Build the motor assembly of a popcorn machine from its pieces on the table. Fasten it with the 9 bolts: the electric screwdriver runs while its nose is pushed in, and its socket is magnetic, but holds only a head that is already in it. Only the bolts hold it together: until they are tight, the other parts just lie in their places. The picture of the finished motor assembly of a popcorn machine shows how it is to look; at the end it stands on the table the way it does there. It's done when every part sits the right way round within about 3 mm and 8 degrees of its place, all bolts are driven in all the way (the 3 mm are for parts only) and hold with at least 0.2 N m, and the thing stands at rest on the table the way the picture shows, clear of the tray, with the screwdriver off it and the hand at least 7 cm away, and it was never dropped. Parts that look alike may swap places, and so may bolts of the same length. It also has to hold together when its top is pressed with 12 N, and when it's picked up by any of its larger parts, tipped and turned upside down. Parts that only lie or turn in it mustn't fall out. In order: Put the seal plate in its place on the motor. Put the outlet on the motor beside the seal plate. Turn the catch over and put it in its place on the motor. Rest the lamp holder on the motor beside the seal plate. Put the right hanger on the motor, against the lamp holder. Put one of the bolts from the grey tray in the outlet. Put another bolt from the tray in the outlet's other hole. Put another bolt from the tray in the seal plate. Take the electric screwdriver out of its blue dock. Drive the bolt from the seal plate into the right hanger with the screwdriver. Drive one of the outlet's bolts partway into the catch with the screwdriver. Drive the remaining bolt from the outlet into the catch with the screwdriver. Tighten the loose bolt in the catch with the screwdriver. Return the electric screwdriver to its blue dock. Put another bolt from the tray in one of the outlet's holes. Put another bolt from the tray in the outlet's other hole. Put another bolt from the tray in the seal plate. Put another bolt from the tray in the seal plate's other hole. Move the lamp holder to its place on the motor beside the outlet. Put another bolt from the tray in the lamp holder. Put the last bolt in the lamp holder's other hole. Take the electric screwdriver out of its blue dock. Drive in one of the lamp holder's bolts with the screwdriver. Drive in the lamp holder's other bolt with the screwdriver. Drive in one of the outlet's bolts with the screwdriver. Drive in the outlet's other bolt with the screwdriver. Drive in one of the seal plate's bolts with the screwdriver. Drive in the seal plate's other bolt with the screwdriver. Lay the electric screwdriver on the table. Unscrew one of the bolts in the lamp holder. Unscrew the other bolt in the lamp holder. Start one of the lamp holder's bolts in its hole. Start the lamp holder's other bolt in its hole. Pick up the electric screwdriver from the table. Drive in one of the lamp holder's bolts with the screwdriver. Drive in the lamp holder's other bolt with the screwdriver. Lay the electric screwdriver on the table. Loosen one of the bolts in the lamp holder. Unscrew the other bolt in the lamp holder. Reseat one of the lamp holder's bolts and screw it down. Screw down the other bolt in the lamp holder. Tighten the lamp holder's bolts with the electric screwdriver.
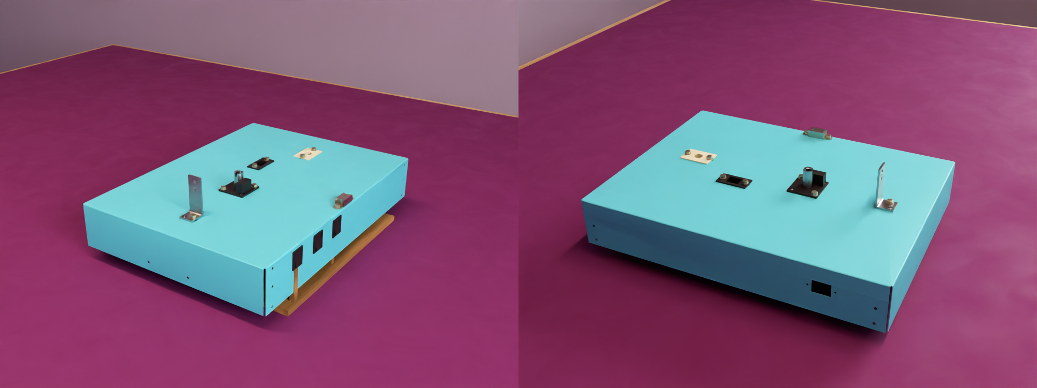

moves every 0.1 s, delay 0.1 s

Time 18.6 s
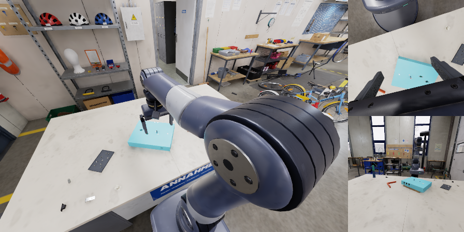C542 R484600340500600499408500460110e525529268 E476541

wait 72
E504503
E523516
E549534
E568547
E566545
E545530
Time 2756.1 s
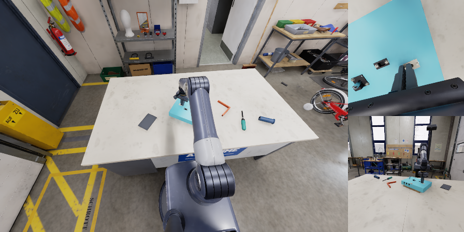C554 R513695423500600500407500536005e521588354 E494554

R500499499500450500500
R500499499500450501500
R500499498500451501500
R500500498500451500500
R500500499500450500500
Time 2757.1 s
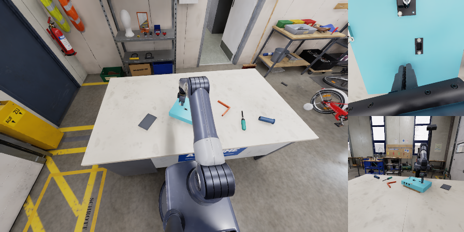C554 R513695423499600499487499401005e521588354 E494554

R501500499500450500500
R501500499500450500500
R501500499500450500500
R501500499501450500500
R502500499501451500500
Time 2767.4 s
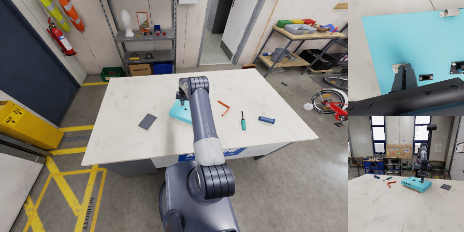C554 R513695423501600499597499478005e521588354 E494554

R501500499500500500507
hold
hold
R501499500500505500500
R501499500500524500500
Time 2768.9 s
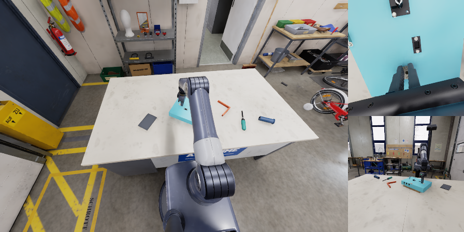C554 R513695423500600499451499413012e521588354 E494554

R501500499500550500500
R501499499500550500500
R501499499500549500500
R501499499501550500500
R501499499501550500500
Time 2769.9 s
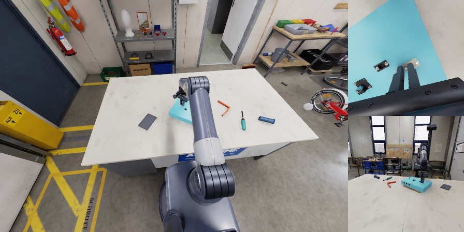C554 R513695423500600500427500568012e521588354 E494554

R501499499500545500500
R500499499501527500500
R500500499501509500500
hold
hold
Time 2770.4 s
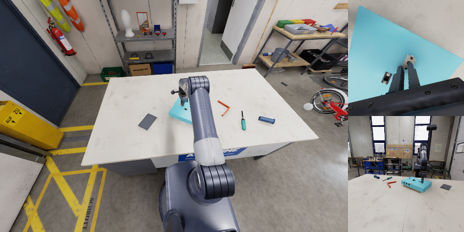C554 R513695423500600500471500596012e521588353 E494554

hold
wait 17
R500499499500500500488
hold
hold
hold
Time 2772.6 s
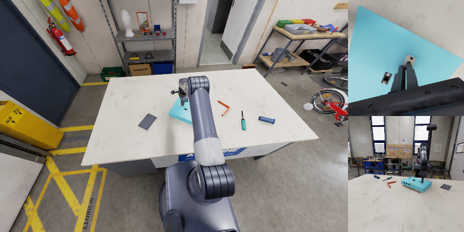C554 R513695423500600500471500596006e521588353 E494554

hold
hold
hold
hold
hold
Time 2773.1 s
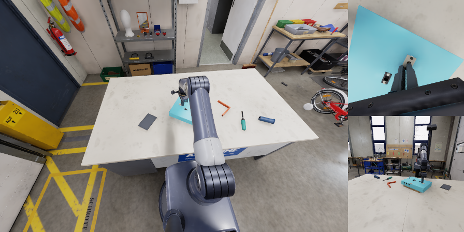C554 R513695423500600500471500596006e521588353 E494554

hold
hold
hold
R501499499500487500500
R501499499500466500500
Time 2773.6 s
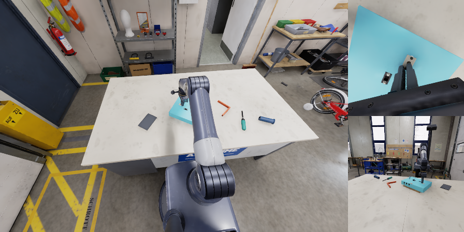C554 R513695423500600500463500593006e521587353 E494554

R501499499500454500500
R501498499500451500500
R501498499499450500500
R501499499500450500500
R501499499500451500500
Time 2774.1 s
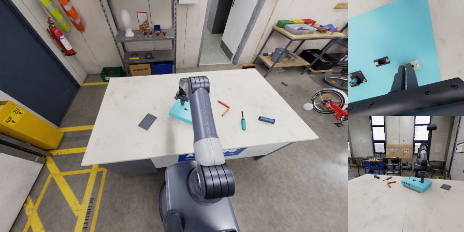C554 R517693421499600500404499527006e525586351 E494554

R501499499500450500500
R501499499500450500500
R501499499500451500500
R501498499500450500500
R501498499500450500500
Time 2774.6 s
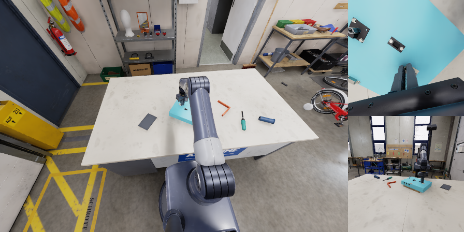C554 R513695423499600499422498438006e521588354 E494554

R501499499500450499500
R501499499500451499500
R501499499500450500500
R501499499500450500500
R501499499500450500500
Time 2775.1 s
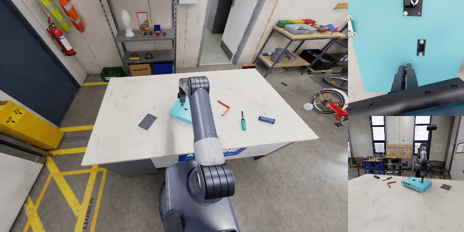C554 R513695423500600499505499400006e521588354 E494554

R501499499500450500500
R501499499500451500500
R501499499500450500500
R501499499500450500500
R500499499500451500500
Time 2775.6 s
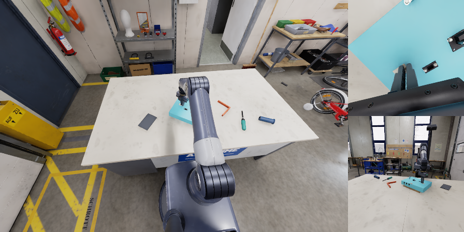C554 R513695423500600499585499447006e521588354 E494554

R500499499500463500500
R500499499501483500500
hold
hold
hold
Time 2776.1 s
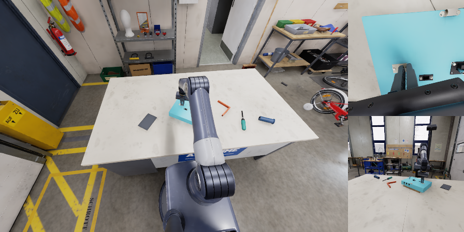C554 R513695423501600500597499478006e521588354 E494554

hold
hold
R501499499500500500515
R501499499500500500506
hold
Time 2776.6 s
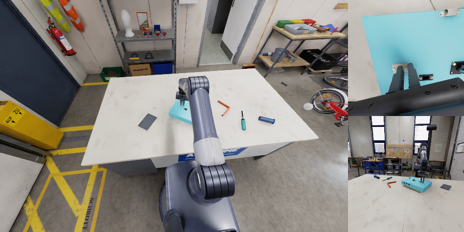C554 R513695423501600499597499478018e521588353 E494554

hold
R500500499500507500500
R500500499500526500500
R500499499500542500500
R501499500500549500500
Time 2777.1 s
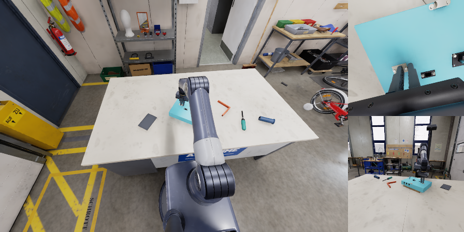C554 R513695423501600499583499445012e521588354 E494554

R500499500500549500500
R500499499500549500500
R500499499500549500500
R501499499500550500500
R501499499500550500500
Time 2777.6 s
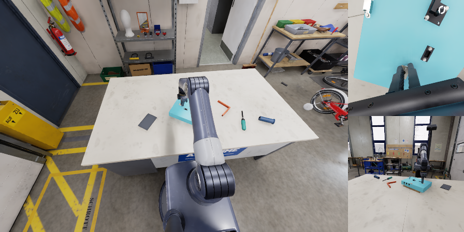C554 R513695423500600498503498400012e521588354 E494554

R501499499500549500500
R500499500500550500500
R500499500501550500500
R500499499501550500500
R500499499500550500500
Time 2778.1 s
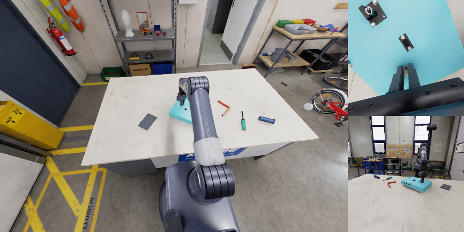C554 R513695423500600499420499439012e521588354 E494554

R500499499500549501500
R500500499500550501500
R501499499500549500500
R501499499500549500500
R500499499500550500500
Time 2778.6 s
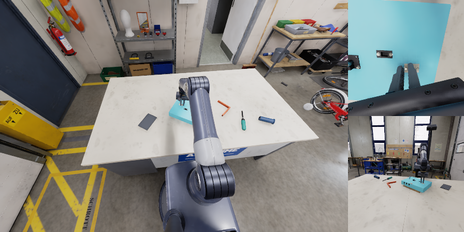C554 R513695423499600500404499529012e521588354 E494554

R501499499500550500500
R501499499500550500500
R500499500500549500500
R500500500500543500500
R500500499500525500500
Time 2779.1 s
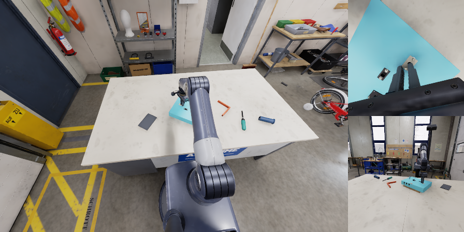C554 R513695423500600500458500591012e521588354 E494554

hold
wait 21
R501499499
hold
hold
hold
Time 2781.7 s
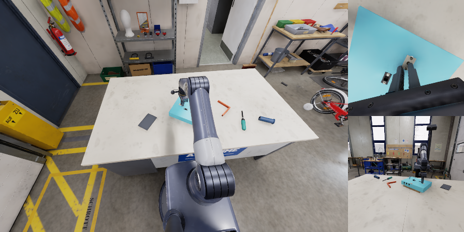C554 R513695423500600500470500596012e521588354 E494554

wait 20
R500499499500501500488
hold
hold
hold
hold
hold
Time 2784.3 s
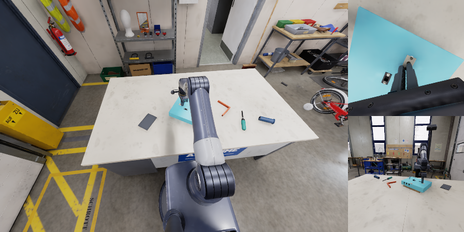C554 R513695423500600500471500596006e521588354 E494554

hold
hold
hold
hold
hold
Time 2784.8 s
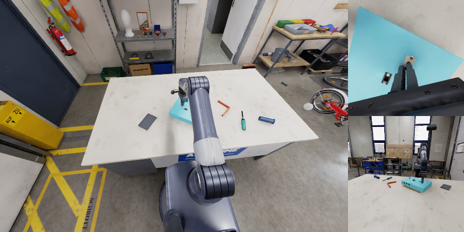C554 R513695423500600500471500596006e521588354 E494554

hold
R501499499500498500500
R501499499500483500500
R501499499500463500500
R501499499500452500500
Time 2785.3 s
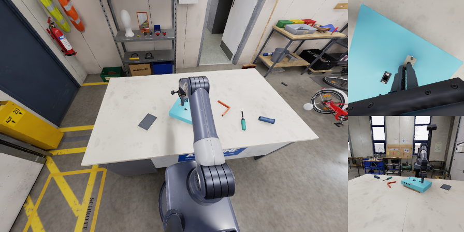C554 R513695423500600500461500592006e521588354 E494554

R501499500500451500500
R501499500500451500500
R501499500501451500500
R501499499501450500500
R501499499500450500500
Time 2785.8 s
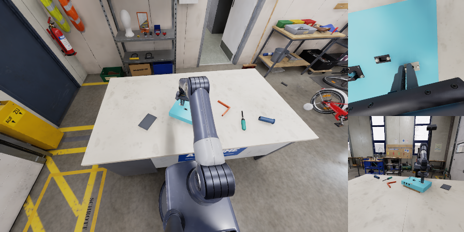C554 R513695423499600500401499514006e521588354 E494554

R501499499500450500500
R501499499500450500500
R501499499500451500500
R501499499500451500500
R501499499500451500500
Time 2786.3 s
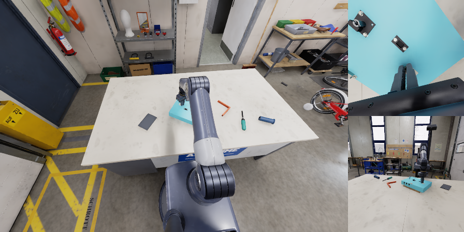C554 R513695423499600499431499427006e521588354 E494554

R501499499500451500500
R501499498500450500500
R501499498500449500500
R501499498500451499500
R501499498500450499500
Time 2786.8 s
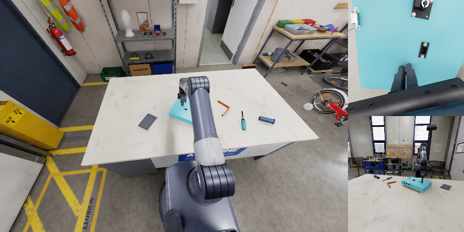C554 R517693421500600499519499402006e525586351 E494554

R501499498500450500500
R501500498500450500500
R501500498500450500500
R501499498499452500500
R501499498499467500500
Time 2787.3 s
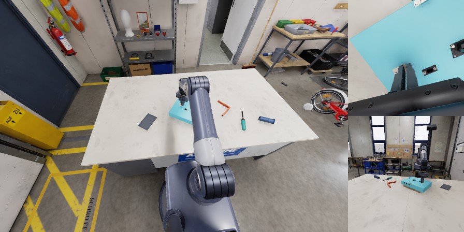C554 R517693421500600500591500458006e525586351 E494554

hold
hold
hold
hold
hold
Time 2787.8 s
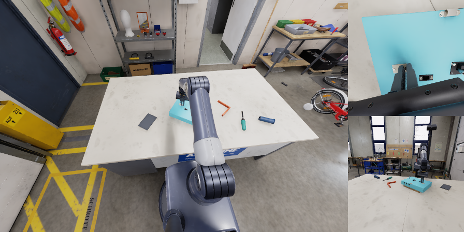C554 R517693421500600499597500477006e525586351 E494554

hold
hold
hold
hold
hold
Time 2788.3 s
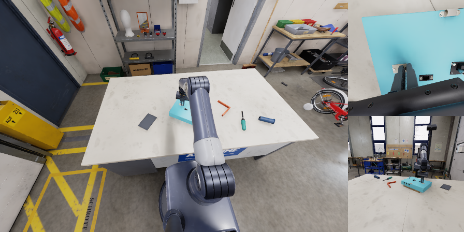C554 R517693421500600499597500477006e525586351 E494554

hold
hold
hold
hold
hold
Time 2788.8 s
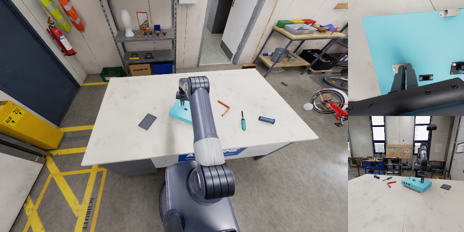C554 R517693421500600499597500477006e525586351 E494554

hold
hold
hold
hold
hold
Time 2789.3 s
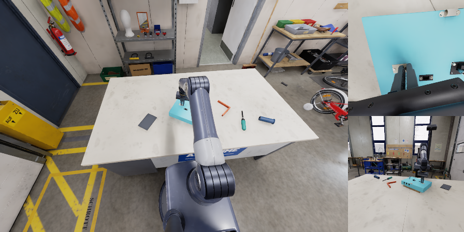C554 R517693421500600499597500477006e525586351 E494554

hold
hold
hold
hold
hold
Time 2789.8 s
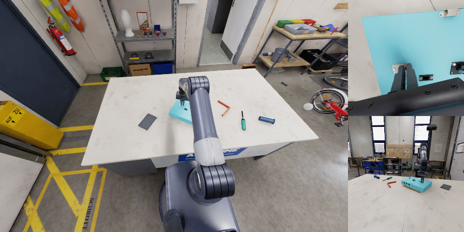C554 R517693421500600499597500477006e525586351 E494554

hold
hold
hold
hold
hold
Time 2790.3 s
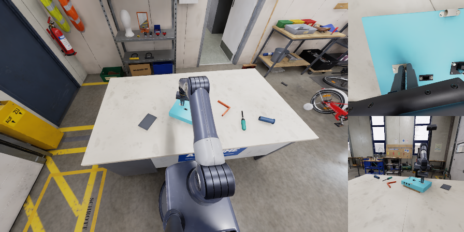C554 R517693421500600499597500477006e525586351 E494554

hold
hold
hold
hold
hold
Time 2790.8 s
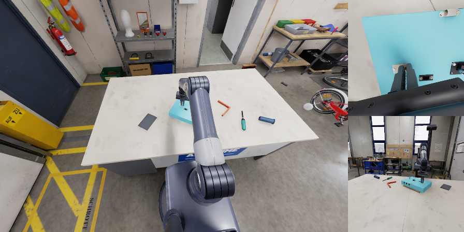C554 R517693421500600499597500477006e525586351 E494554

hold
hold
hold
hold
hold
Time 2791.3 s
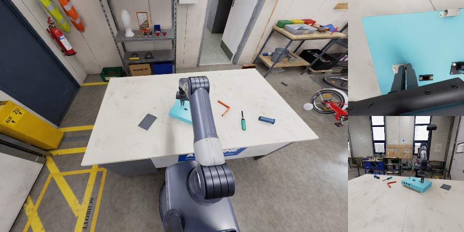C554 R517693421500600499597500477006e525586351 E494554

R501499498500500500515
R501499498500500500506
hold
hold
hold
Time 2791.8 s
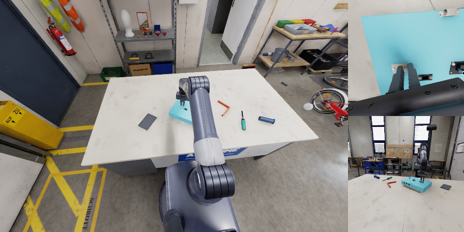C554 R513695423500600499597500478012e521588354 E494554

hold
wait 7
R501497499
R501494500500506500500
R500494500500523500500
R500496499500538500500
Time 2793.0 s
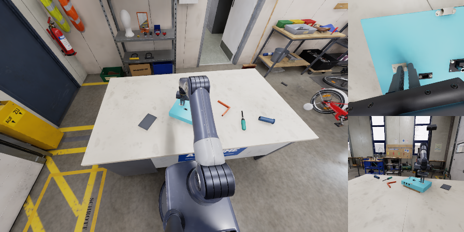C554 R513694423500600499595500469012e521587353 E494554

R499498499500544500500
R499499500500545500500
R499499501500545500500
R499499501500544500500
R498499500500544500500
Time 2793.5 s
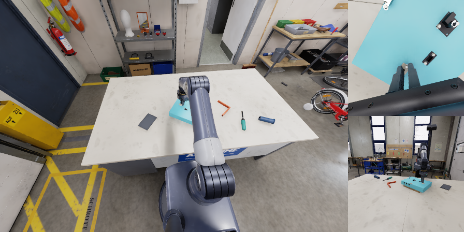C554 R513693423500600499541499409012e521587353 E494554

R498499500500545500500
R498499500500545500500
R498499500500546500500
R498500500500545500500
R498500501500545500500
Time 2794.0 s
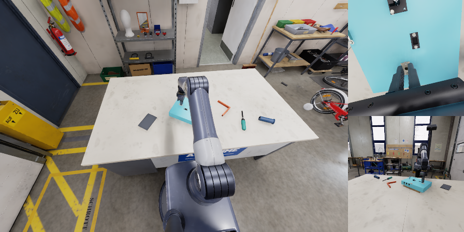C554 R512693424500600499457499410012e520588353 E494554

R497500501500544500500
R497499500500545500500
R497499500500545500500
R498499500500545500500
R498500500500544500500
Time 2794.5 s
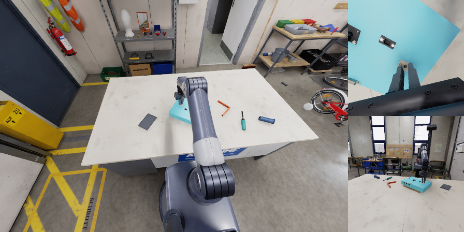C554 R510693424500600499404499473012e519589354 E494554

R497500501501545500500
R497499501501546500500
R498499500500545501500
R499499500500544501500
R499499500500544500500
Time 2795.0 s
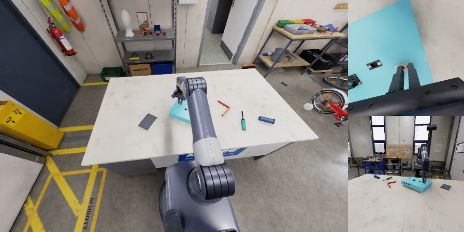C554 R508693425499600500422500562012e519590354 E494554

R498499500500545500500
R498499500500545500500
R499499501500545500500
R500499501500545500500
R500499500500545500500
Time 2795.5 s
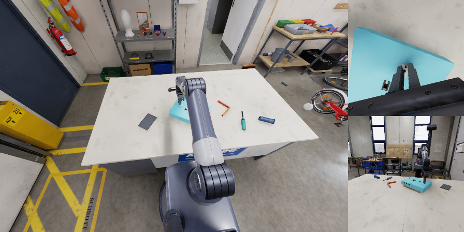C554 R507693426500600500496500600012e518591354 E494554

R501499499500539500500
R501499499500521500500
R501499499501507500500
hold
R500499499500500500500
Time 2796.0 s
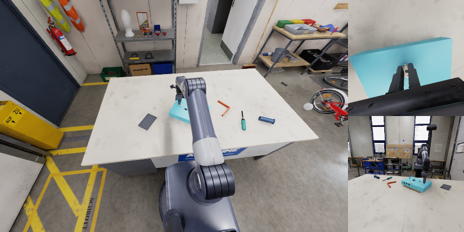C554 R507693426500600500533500594012e518590354 E494554

hold
hold
hold
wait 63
R501501499500498500500
R501502499500497500500
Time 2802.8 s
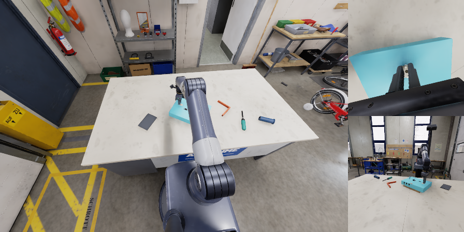C554 R507693426500600500533500595012e518590354 E494554

R501502499
R500502499
hold
R500501498
hold
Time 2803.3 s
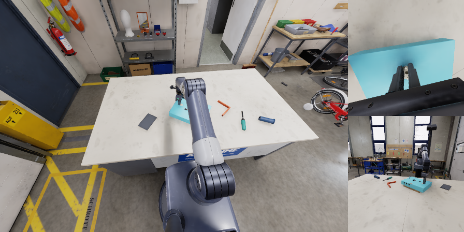C554 R507695426500600500530500595012e518591354 E494554

hold
hold
hold
hold
R501500499
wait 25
R500499500
hold
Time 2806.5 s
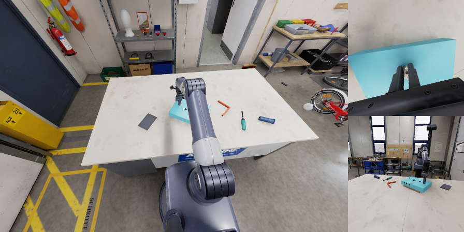C554 R507695426500600500530500595012e518591354 E494554

hold
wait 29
R501500500500500500488
hold
hold
hold
